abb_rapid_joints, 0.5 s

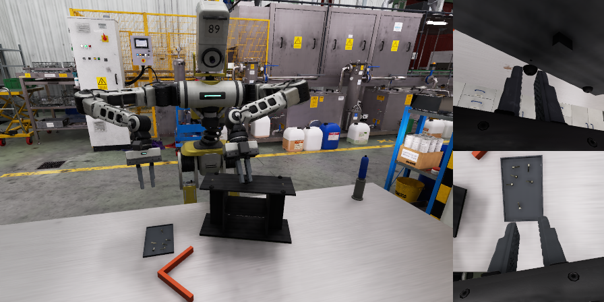R joints 85 72 -97 122 69 -66 -136, 426 -282 184, 34 6 -94, 18 -98 0, 24. L joints 98 17 -108 98 59 -72 -87, 530 34 224, 57 4 -82, -7 100 1, 16. Torso joints 447. Base. Camera 1197 -186 570, -92 21 -34, 22 97 1
T_ROB_R: MoveAbsJ [84.8,72.5,-96.9,121.9,68.5,-65.6,-136.4], vmax, fine, tool0;
T_ROB_R: g_MoveTo 23.9;
T_ROB_L: MoveAbsJ [98.0,17.2,-107.9,97.8,59.2,-72.5,-86.7], vmax, fine, tool0;
T_ROB_L: g_MoveTo 15.8;
Set_torso [446.7];
Set_base [0.0,0.0,0.0];

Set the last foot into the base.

T_ROB_L: MoveAbsJ [96.0,16.6,-108.7,94.8,57.8,-70.4,-87.7], vmax, fine, tool0;
T_ROB_L: g_MoveTo 12.1;
